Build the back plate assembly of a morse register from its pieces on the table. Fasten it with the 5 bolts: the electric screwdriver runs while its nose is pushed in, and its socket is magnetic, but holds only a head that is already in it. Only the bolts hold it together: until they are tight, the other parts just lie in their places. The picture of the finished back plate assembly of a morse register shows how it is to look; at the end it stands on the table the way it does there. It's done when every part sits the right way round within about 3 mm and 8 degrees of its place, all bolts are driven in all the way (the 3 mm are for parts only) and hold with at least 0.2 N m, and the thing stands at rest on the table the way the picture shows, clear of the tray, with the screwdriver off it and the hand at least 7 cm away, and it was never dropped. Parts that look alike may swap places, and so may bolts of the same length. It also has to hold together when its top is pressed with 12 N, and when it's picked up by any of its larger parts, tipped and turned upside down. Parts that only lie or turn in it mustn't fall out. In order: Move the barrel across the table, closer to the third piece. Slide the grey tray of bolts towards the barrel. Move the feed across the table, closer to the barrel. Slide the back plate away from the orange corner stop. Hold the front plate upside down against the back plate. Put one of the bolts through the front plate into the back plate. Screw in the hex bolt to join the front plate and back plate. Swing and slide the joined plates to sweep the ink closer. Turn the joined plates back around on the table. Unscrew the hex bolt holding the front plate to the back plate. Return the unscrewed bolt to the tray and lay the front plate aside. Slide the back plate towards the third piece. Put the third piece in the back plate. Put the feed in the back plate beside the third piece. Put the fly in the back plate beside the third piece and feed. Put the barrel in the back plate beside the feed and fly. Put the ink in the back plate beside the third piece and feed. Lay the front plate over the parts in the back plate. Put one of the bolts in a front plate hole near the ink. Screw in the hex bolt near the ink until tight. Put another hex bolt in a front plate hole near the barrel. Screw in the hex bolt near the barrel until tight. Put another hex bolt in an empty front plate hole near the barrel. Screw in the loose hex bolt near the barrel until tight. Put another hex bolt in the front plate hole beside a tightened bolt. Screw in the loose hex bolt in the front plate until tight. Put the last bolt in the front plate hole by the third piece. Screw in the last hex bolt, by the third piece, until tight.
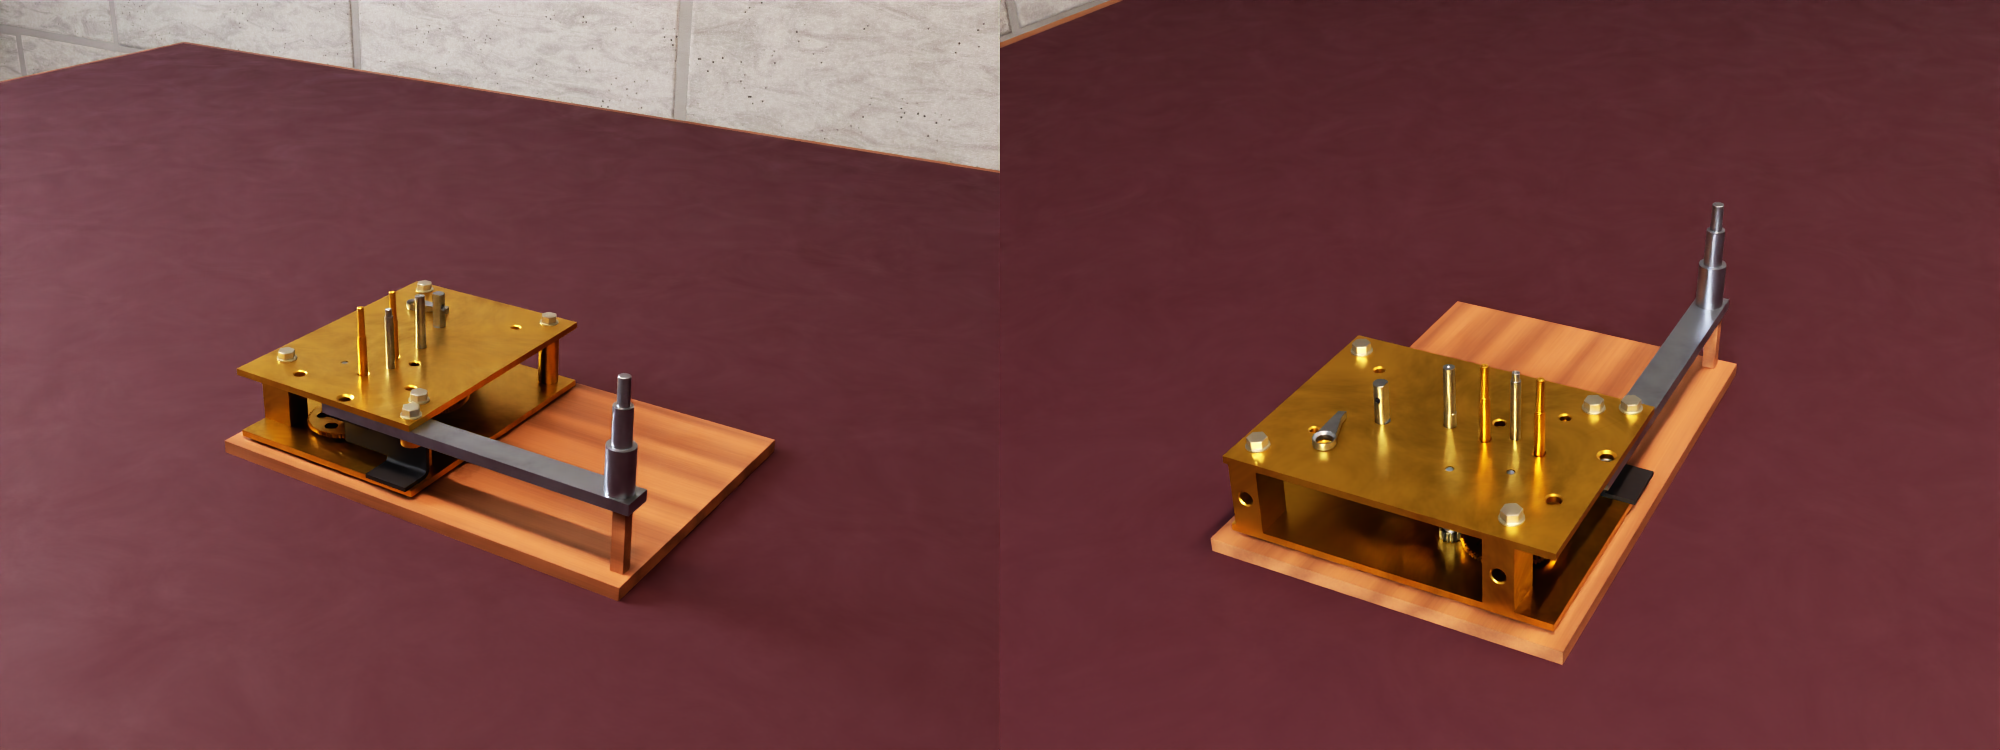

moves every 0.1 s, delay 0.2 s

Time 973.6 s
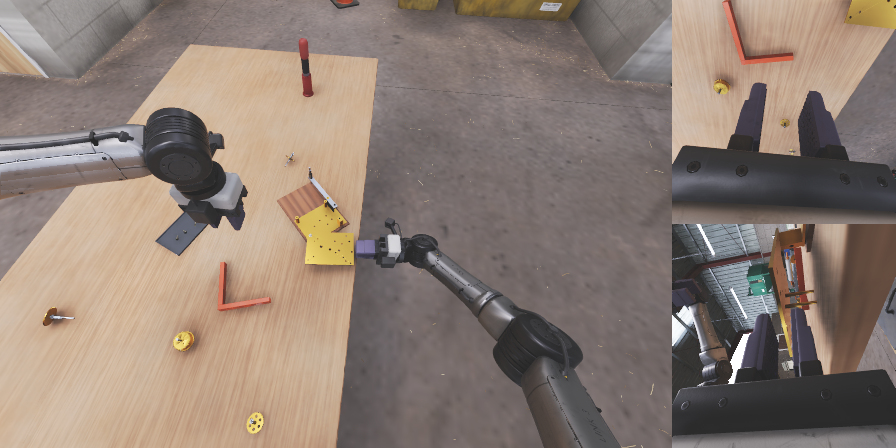C560 R511665326400501503501600501016e585626259 L447605313500600500599500489032e374547279 E508560

R490500501
R490500501
R492500500
hold
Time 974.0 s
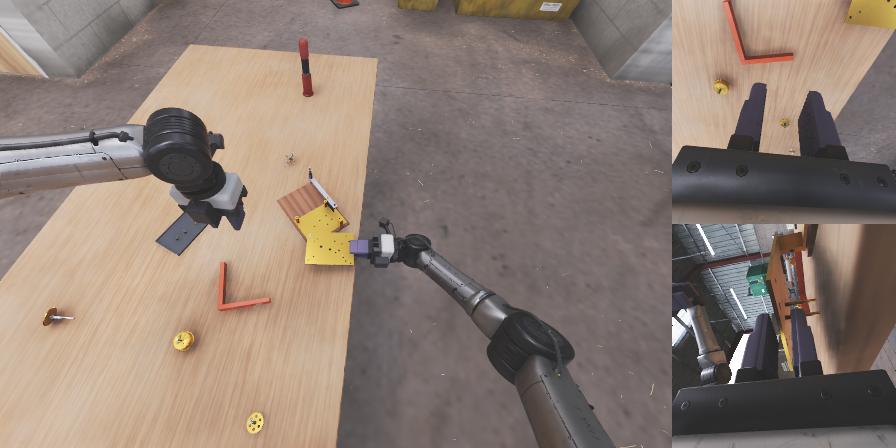C560 R507665327400501503501600501016e583626260 L447605313500600500599500489032e374547279 E508560

hold
hold
hold
hold
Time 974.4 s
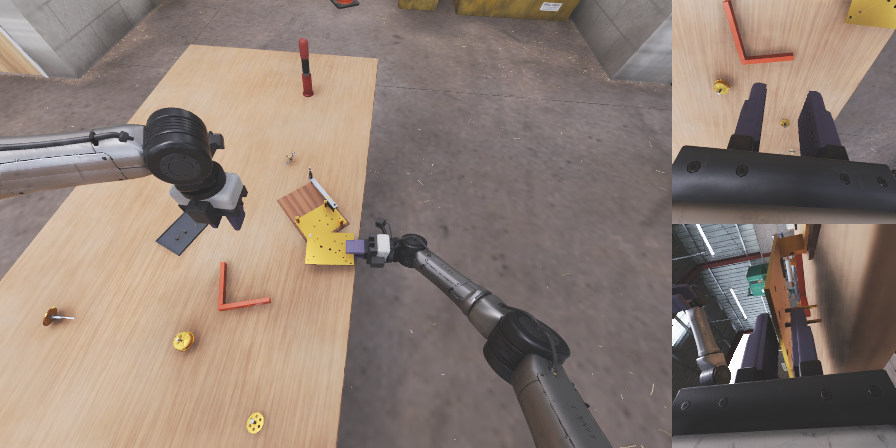C560 R505665327400501503501600501016e581627260 L447605313500600500599500489032e374547279 E508560

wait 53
R500500500500500500484
hold
hold
hold
hold
hold
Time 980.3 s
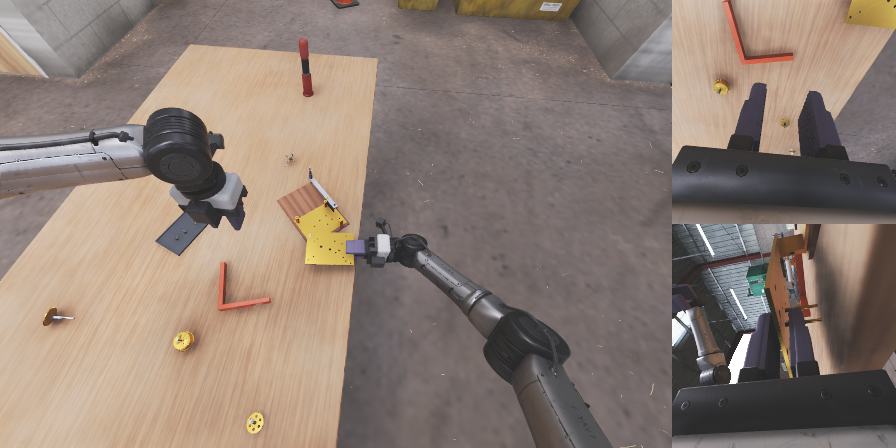C560 R505665327400501503501600501008e582627260 L447605313500600500599500489032e374547279 E508560

hold
hold
hold
hold
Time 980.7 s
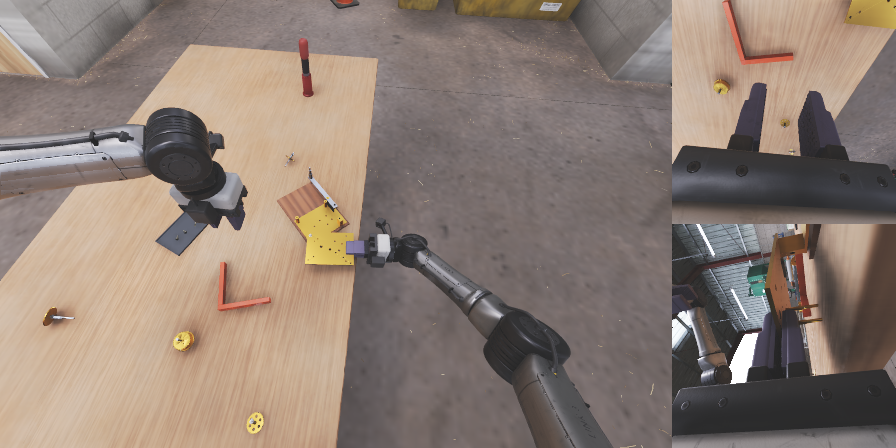C560 R505665327400501503501600500003e582627260 L447605313500600500599500489032e374547279 E508560

hold
hold
hold
hold
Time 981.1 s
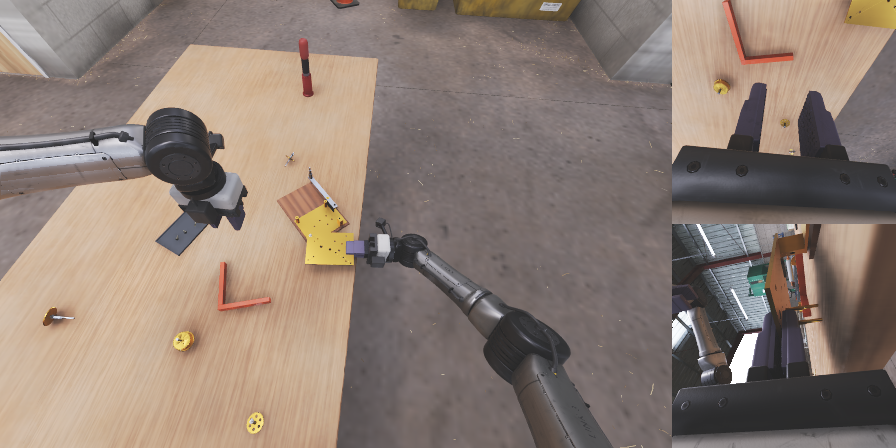C560 R505665327400501503501600500003e582627260 L447605313500600500599500489032e374547279 E508560

hold
hold
hold
hold
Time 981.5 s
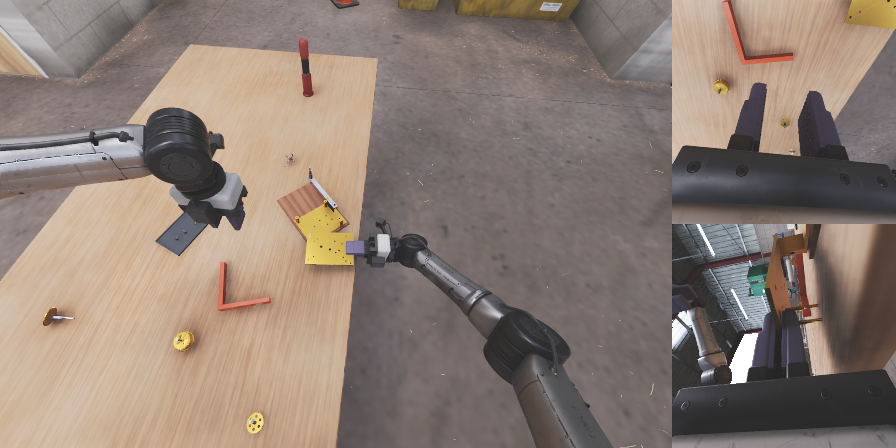C560 R505665327400501503501600500003e582627260 L447605313500600500599500489032e374547279 E508560

hold
hold
hold
hold
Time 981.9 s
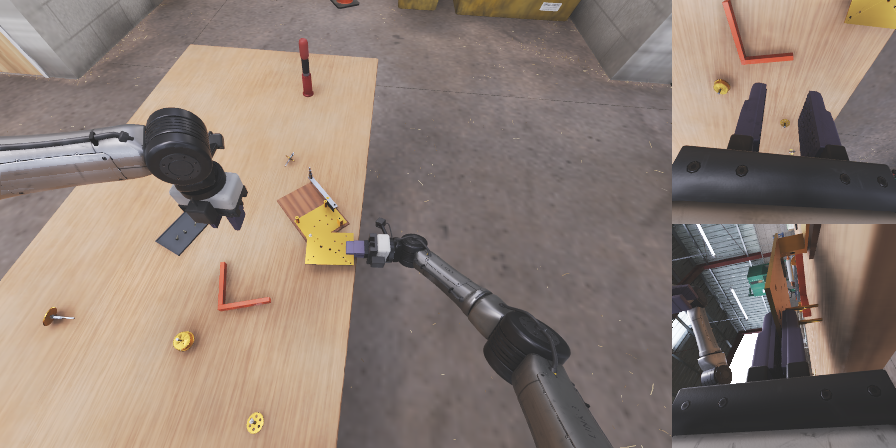C560 R505665327400501503501600500003e582627260 L447605313500600500599500489032e374547279 E508560

hold
hold
L501502501500500500496
L505508504500501500500
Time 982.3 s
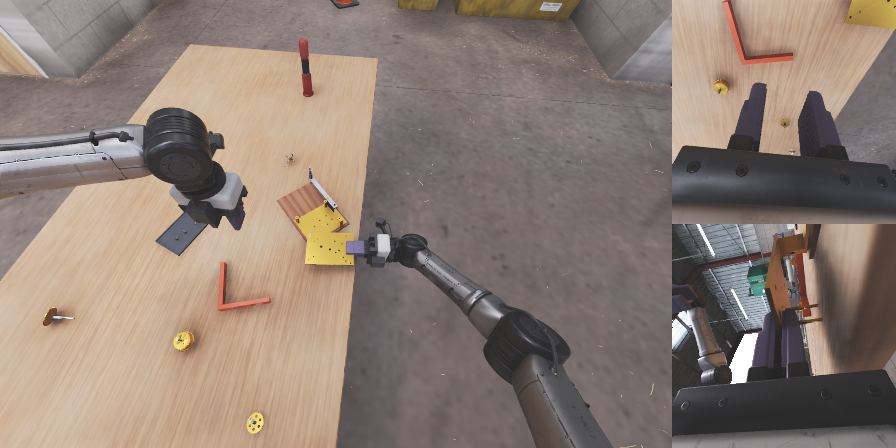C560 R505665327400501503501600500003e582627260 L447605313500600500599500489032e374547279 E508560

L510516507500502500496
L515524511500503500500
L519530514500503500496
L522534517500503500496
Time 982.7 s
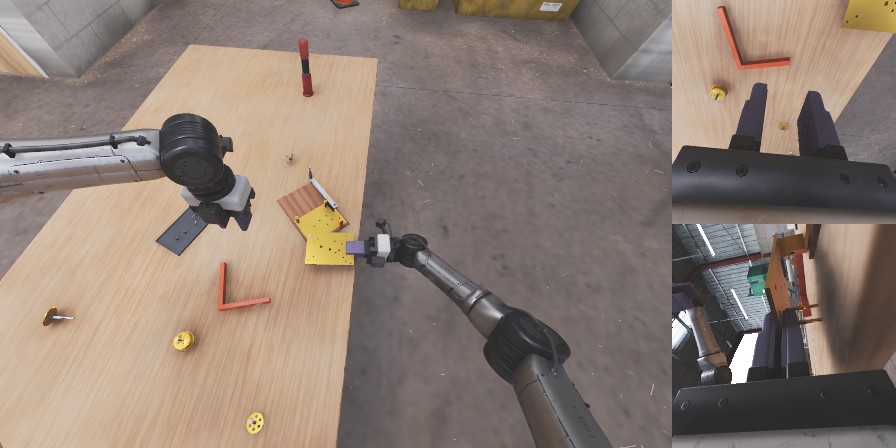C560 R505665327400501503501600500003e582627260 L449610315500600500599500487028e376549281 E508560

L523536518500504500500e527514521
L525537519501504500496
L526537520501504499496
L526538519500504499496
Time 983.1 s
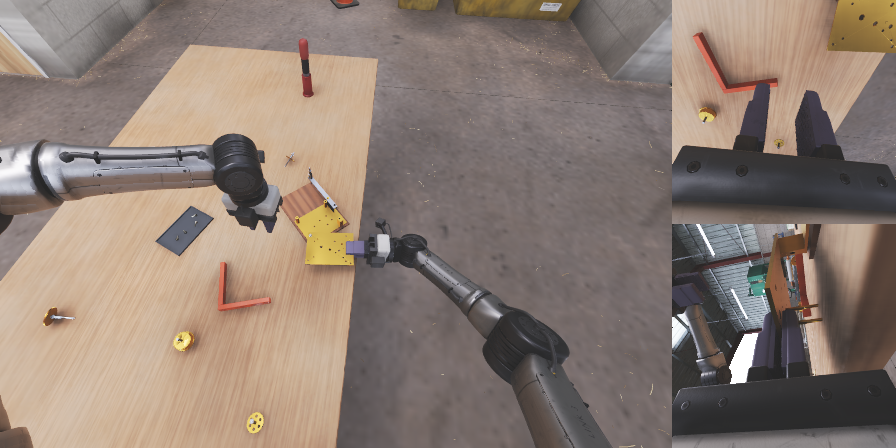C560 R505666327400501503501600500003e581627260 L459625323500600499598500482024e386556290 E508560

L524538518500505500496
L524537518501505500496e532520514
L523535518501504499500
L520531517501503500500
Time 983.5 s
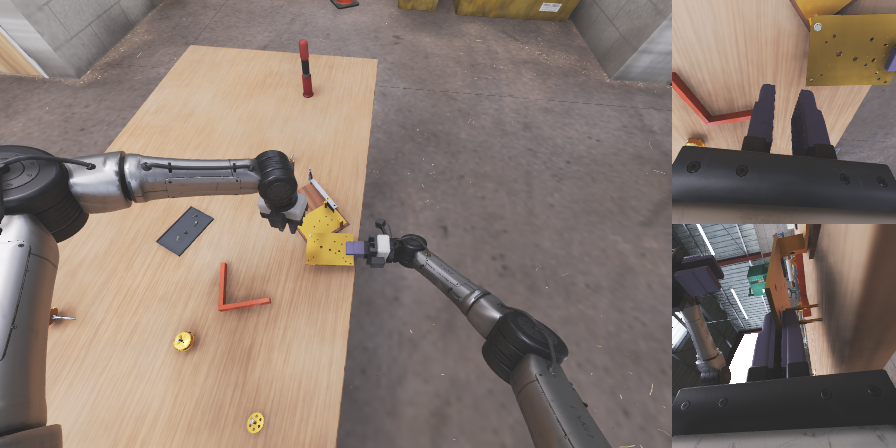C560 R505666327400501503501600500003e581627260 L470641331500600499597500475016e399565298 E508560

L516525514501503500500
L513518510
L508511507
L503505504500501500500
